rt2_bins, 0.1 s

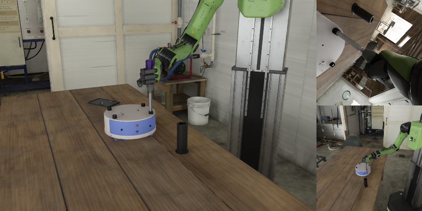R 540 -357 239, 78 -61 -13, 59 79 -17, 0, tips 35 65 103, 20 39 67, 5 38 67, -9 34 63. Base. Camera 1530 242 508, -85 -43 -31, -45 89 -1

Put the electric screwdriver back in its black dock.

0 128 129 131 128 128 128 255 128 129 127 128 128 128 128 128 128 128 128 128 128 128 128
